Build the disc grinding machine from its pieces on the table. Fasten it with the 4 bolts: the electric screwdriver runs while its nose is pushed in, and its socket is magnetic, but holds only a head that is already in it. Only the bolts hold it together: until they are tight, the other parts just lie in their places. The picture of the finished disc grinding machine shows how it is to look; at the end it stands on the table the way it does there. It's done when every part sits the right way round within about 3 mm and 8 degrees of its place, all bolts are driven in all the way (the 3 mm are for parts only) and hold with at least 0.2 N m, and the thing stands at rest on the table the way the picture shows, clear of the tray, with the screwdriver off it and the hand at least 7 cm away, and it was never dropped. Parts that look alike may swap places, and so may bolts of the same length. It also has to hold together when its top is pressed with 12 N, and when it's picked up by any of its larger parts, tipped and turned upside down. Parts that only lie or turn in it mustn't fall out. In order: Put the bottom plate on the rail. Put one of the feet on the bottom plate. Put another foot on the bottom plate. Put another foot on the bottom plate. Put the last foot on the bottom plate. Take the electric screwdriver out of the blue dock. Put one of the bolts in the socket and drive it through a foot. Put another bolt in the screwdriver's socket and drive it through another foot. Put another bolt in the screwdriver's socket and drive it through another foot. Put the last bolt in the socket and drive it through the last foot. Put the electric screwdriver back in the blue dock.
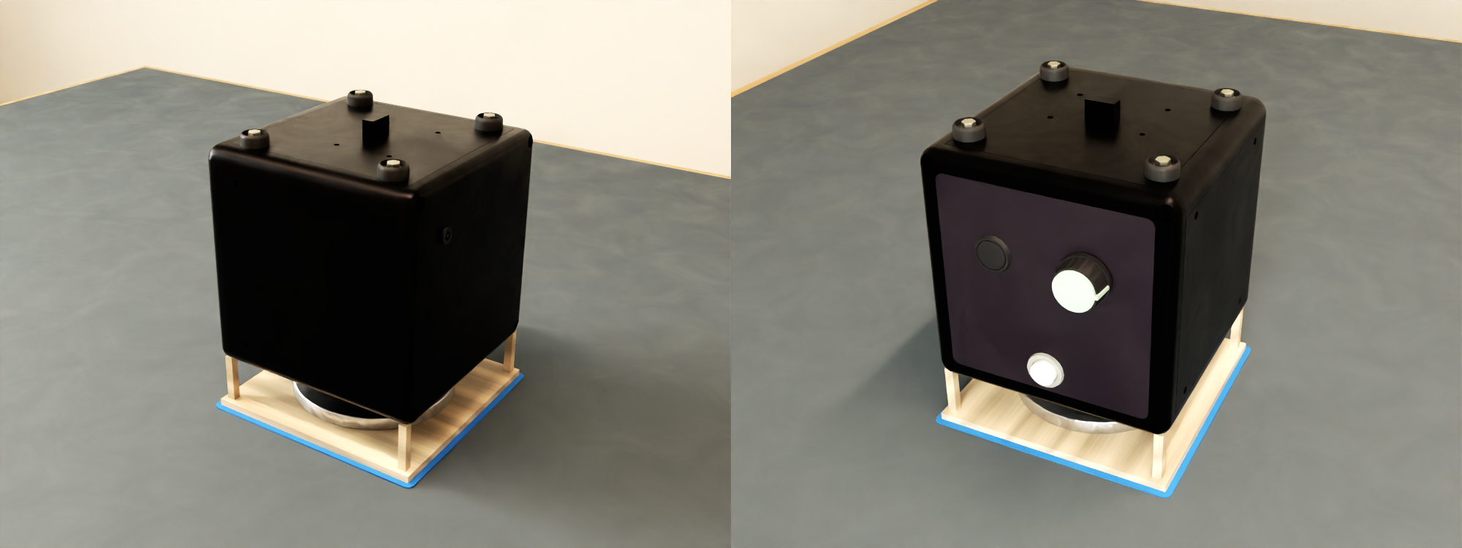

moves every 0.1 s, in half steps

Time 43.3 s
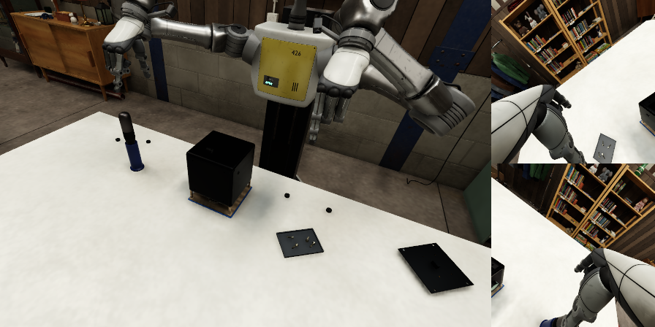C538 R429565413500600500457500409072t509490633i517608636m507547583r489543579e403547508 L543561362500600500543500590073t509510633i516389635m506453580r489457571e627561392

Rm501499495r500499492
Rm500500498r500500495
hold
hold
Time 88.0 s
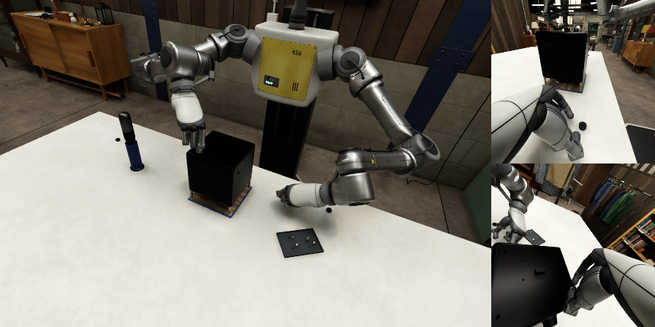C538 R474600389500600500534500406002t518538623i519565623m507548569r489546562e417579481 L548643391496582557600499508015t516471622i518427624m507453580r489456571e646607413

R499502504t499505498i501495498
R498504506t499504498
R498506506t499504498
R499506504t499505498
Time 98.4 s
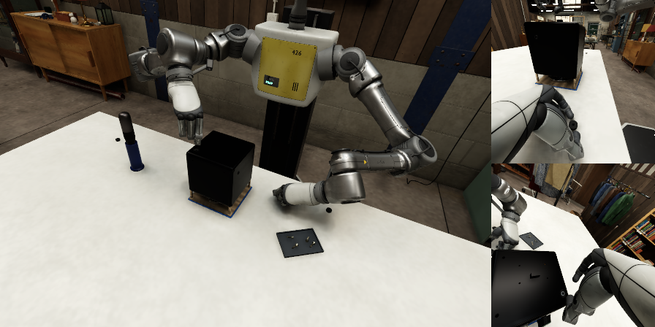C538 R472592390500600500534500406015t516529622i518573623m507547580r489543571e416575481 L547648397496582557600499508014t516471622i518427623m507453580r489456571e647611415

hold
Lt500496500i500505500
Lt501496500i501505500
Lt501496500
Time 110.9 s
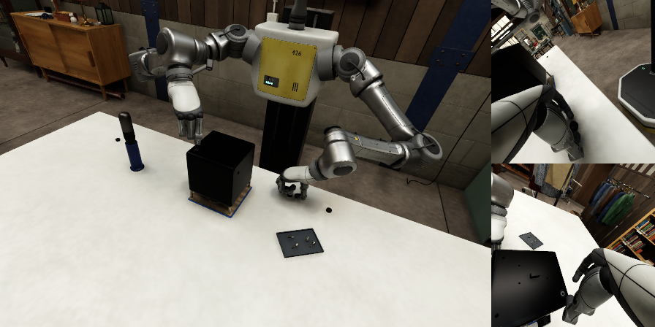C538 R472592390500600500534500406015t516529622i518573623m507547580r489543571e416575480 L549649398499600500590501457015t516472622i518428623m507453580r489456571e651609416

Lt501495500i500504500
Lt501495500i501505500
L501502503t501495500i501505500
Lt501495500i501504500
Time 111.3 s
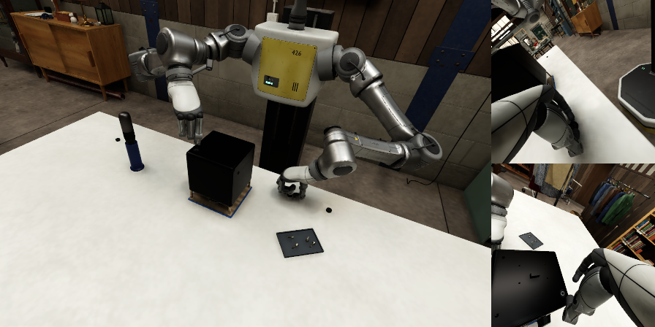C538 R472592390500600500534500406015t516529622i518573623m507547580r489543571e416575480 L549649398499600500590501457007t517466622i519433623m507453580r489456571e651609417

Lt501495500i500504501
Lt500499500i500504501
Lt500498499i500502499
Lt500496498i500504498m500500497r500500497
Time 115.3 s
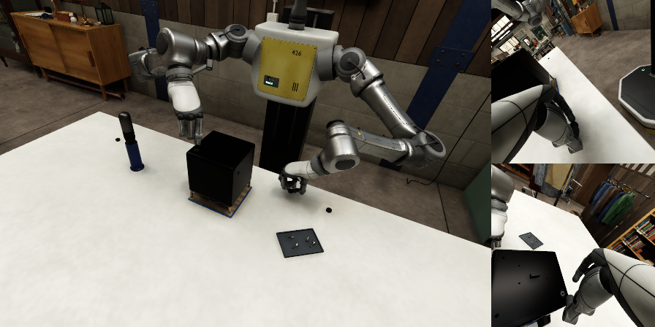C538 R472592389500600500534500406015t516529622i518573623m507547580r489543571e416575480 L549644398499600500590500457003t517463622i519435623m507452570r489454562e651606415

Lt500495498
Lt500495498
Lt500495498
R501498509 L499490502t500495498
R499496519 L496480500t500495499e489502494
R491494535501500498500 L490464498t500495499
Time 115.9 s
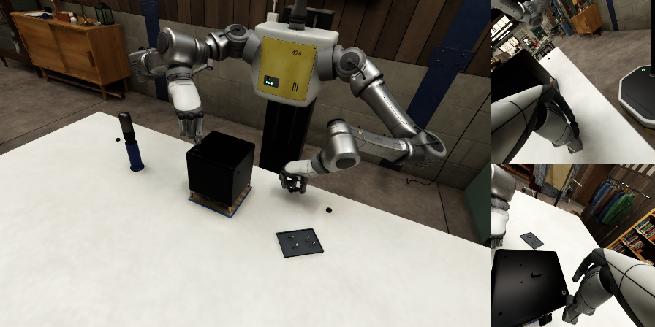C538 R472592391500600499534500406015t516529622i518573623m507547580r489543571e415575482 L549642398499600500590500457003t517463622i519435623m507452570r489454562e651606415

R484492554501500496500 L486448497t500495498
R468488569503500493500 L480432497t500495498
R457486576505500491500 L474418495501500498500t500495498
R443488577506500489500 L469410493498498495500t500495498
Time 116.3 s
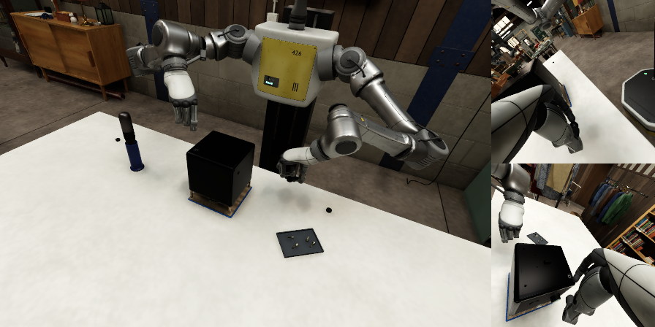C538 R467590405504600501534499406015t516529622i518573623m507547580r489543571e408575494 L545628397500600500590500457003t517463623i519435623m507452570r489454562e646600409

R433490575506500489500 L464410489496494492500t500495498
R428494573507500488500 L454412485495492490500t500495498
R423496567507500488500 L449416483495490490500t500495498
R420500564507500488500 L441424480495490490500t500495498
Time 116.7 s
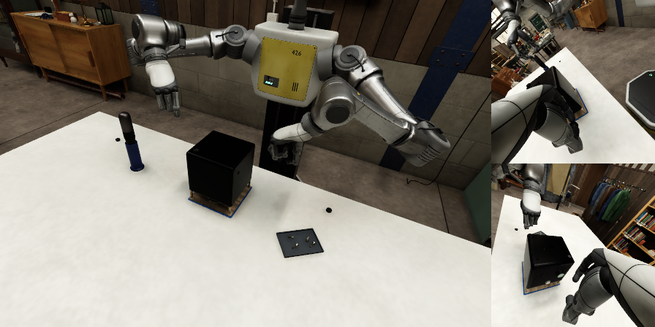C538 R452589420513599504533500406015t516529622i518573623m507547580r489543571e401573515 L536609393507600497592492463003t517463622i519435623m507452570r489454562e633589398

R419502562507500488500 L436430478495490492500t500495498
R416504560506500489500 L426438474497488497500t500495499
R414508558506500489500 L421448472497488501500t499495499
R416512554506500489500 L418466469498488506500t499495498i501505498
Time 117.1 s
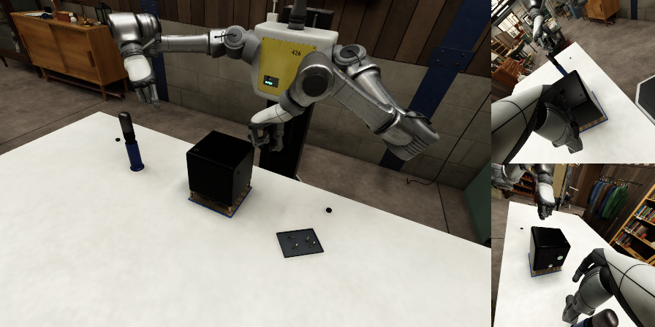C538 R434590434521597508533500406015t516529622i518573623m507547580r489543571e399570534 L520595387512599496595488471003t517463623i519435623m507452570r489454562e614579391

R416516552504500489500 L418482467500488511500t499495498
R420520549506500489500 L426502468502490511500t500495498
R422524548506500489500 L436516472501490513500t499495498
R423528546506500489500 L453524478501492513500t499495498
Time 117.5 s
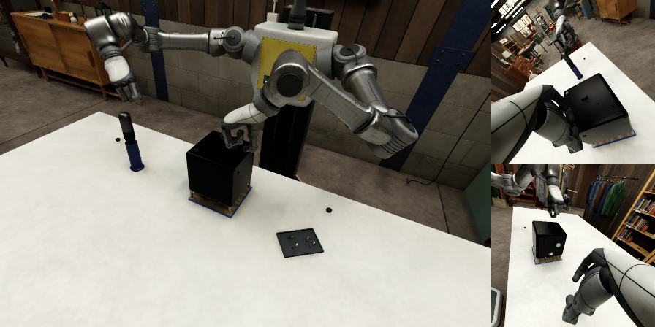C538 R416595445530595511533500406015t516529622i518573623m507547580r489543571e399569546 L502595381505600498597495478003t517462623i519435623m507452570r489454562e601580390

R424534544505500491500 L469526486502494511500t499495498
R425540540505500491500 L484522492t499495498
R428544537506498489500 L493514495500498504500t499495498
R430552533506498489500 Lt499495498
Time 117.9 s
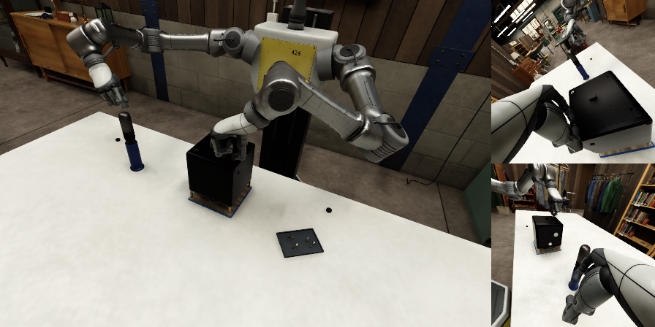C538 R399603454538592514534500406015t516529622i518573623m507547580r489543571e400572550 L497599379500600500598500481003t517463622i519435623m507452570r489454562e598583391

R433560530505500491500 L502502501t499495498
R438566528505500491500 Lt499495498
R442572523505500491500 Lt499495498
R448576519507500492500 Lt499495498
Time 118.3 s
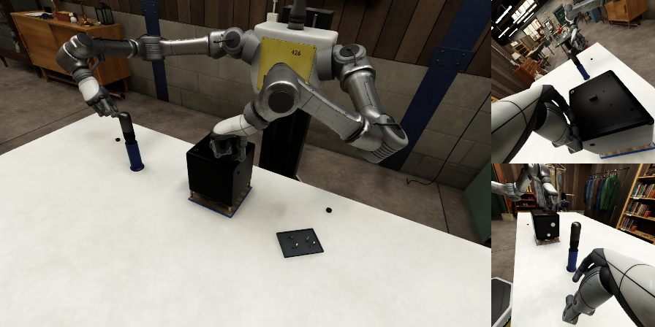C538 R385618460545588516533500406015t516529622i518573623m507547580r489543571e400580546 L496600379500600500598500481003t517463622i519435623m507452570r489454562e598584391

R454578515507500492500 Lt499495498
R462576509505498493500e505530442 Lt499495499
R469570508505498493500 Lt499495499
R477560504504500495500 Lt499495498
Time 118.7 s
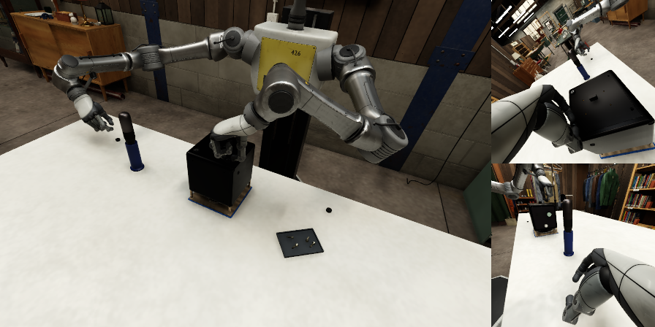C538 R376634463552583519534501406015t516529622i518573623m507547580r489543571e401587536 L496600379500600500598500481003t517463623i519436623m507452570r489454562e598584391

R486550503503500497500 Lt499495498
R495534502 Lt499495498
R499518502502500501500 Lt499495498
R501508503502500501500 Lt499495498
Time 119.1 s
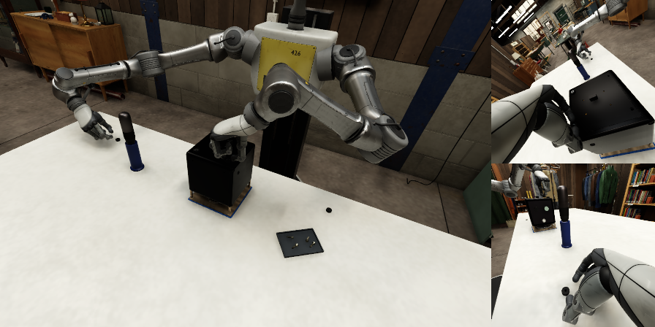C538 R373643464554582520533501406015t516529622i518573623m507547580r489543571e402590529 L496600379500600500598500481003t517463623i519436623m507452570r489454562e598584391

Lt499495498
Lt499495498
Lt499495498
Lt499495498
Lt499494498
Lt499494498
Lt499495498
Lt499495498
Lt499495498
Lt499494498
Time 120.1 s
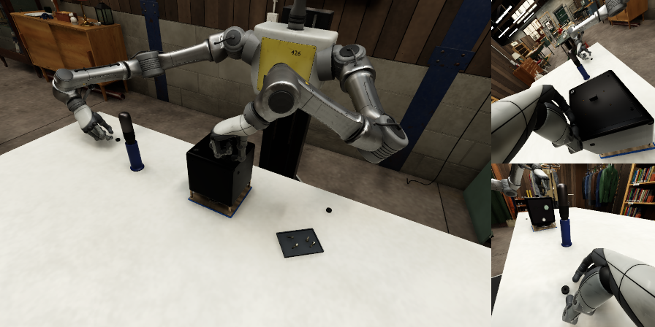C538 R373643464554582521534502406015t516529622i518573623m507547580r489543571e402590529 L496600379500600500598500481003t517463622i519436623m507452570r489454562e598584391

Lt499494498
Lt499495498
Lt499495498
Lt499495498
Lt499495498
Lt499494498
Lt499494498
L502500501t499495498
L500502500t499495498
L500504500t499495498
L500504500t499495498
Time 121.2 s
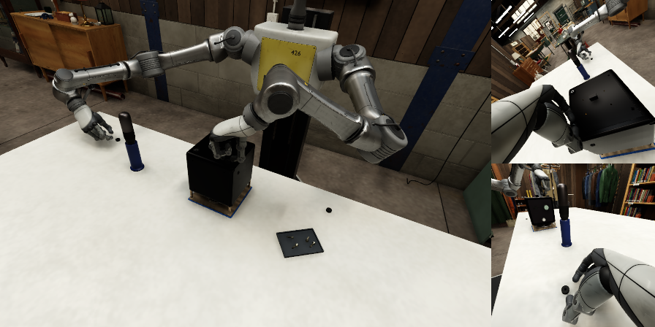C538 R373643464554582521534502406015t516529622i518573623m507547580r489543571e402590529 L496601379500600500598500481003t517463622i519436623m507452570r489454562e598584391

L502504501t499495498
L504504501t499496499i500503499
Lt500499500i500501500
Lt500501500i500499500
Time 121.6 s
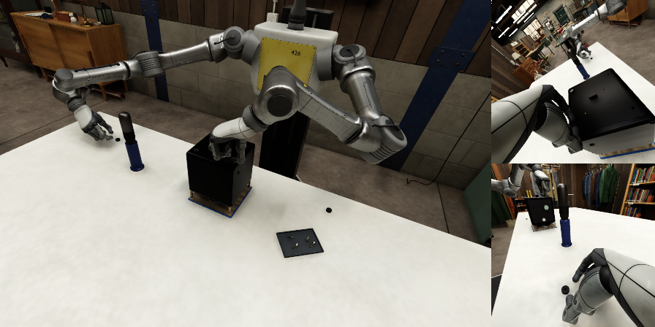C538 R373643464554582521534502406015t516529622i518573623m507547580r489543571e402590529 L496601379500600500598500481003t517463623i519435624m507452570r489454562e598585391

hold
Lt500501500i500499500
Lt500502500i500499500
Lt500504500i500496500
Lt499507500i499492500m500501503r500501503
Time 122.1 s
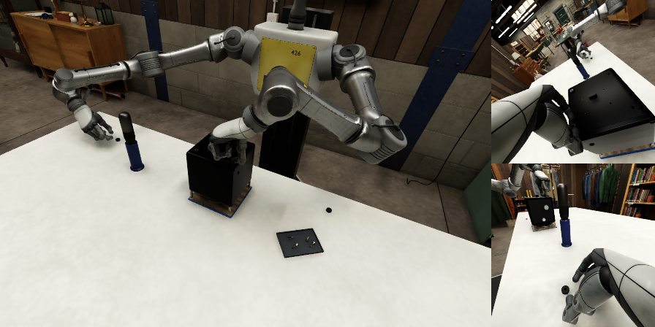C538 R373643464554582521534502406015t516529622i518573623m507547580r489543571e402590529 L496602378500600500598500481008t517466622i519432624m507452570r489454562e598585391

Li499494500m500501506r500501506
Lm499501508r500501506
Lr500501505
Lm500500504r500501503
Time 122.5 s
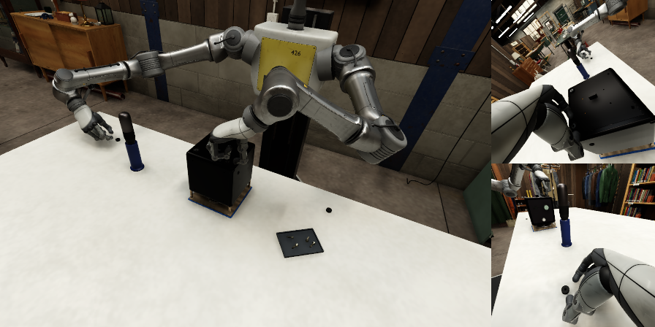C538 R373643464554582521534502406015t516529622i518573623m507547580r489543571e402590529 L496602378500600500598500481014t516471622i518427624m506453578r489456569e598585391

Lr500501502
hold
Lr500500501
hold
L504494501
L502486501
L502478501
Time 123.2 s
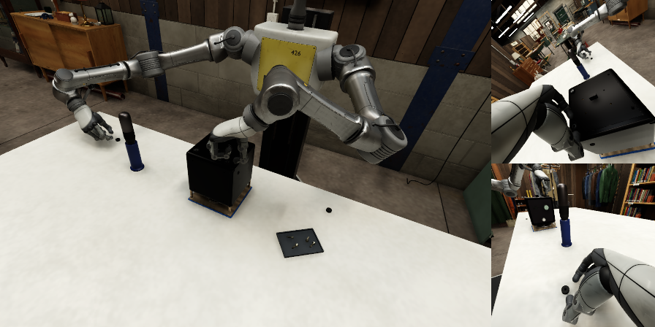C538 R373643464554582521534502406015t516529622i518573623m507547580r489543571e402590529 L496600378500600500598500481015t516471622i518427624m507453580r489457571e598584391

L500468500
L501460498
L503464499
L503474499
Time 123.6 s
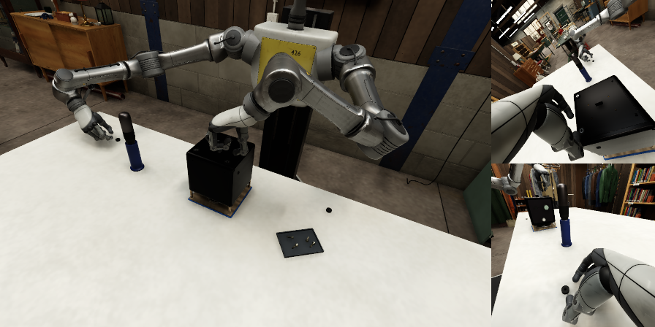C538 R373643464554582521534502406015t516529622i518573623m507547580r489543571e402590529 L496593378500600500598500481015t516471622i518427624m507453580r489457571e596580390

hold
L502494501
hold
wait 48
R506498502
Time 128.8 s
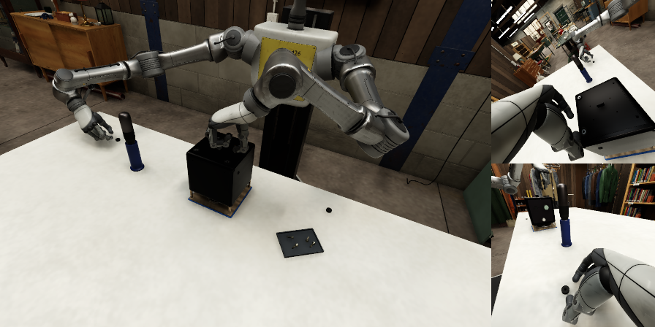C538 R373643464554582521534502406015t516529622i518573623m507547580r489543571e402590529 L496592378500600500598500481015t516471622i518427624m507453580r489457571e596579390

R510500502
R514502503
R520504503
R524506505
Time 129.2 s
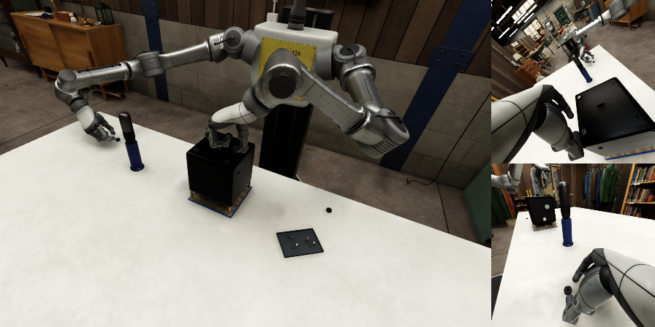C538 R376644464554582521534502406015t516529622i518573623m507547580r489543571e403591532 L496592378500600500598500481015t516471622i518427624m507453580r489457571e596579390

R519510505
R511512504
R506512502
R504508501
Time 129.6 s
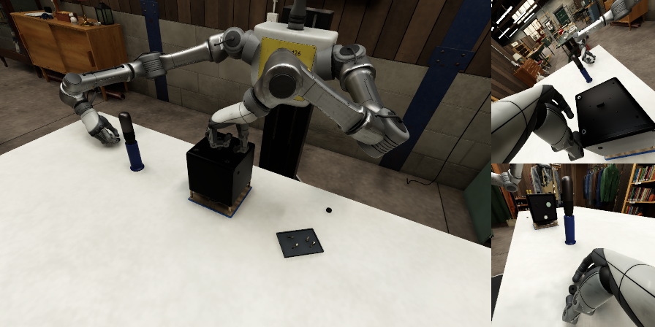C538 R378648465554582521534502406015t516529622i518573623m507547580r489543571e403593534 L496592378500600500598500481015t516471622i518427624m507453580r489457571e596579390

R504504501
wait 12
Rt500501500
Rt501504500i500496500
Rt501505500
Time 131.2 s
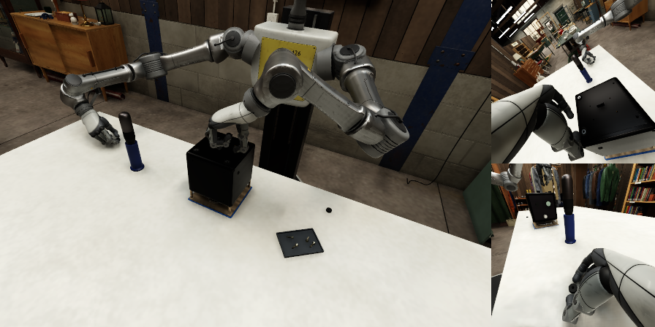C538 R378648465554582521534502406013t516530622i518572623m507547580r489543571e403593534 L496592378500600500598500481015t516471622i518427624m507453580r489457571e596579390

Rt501505500i500496500
Rt501505500i501496500
Rt501505500i501496500
Rt501505500i500496500
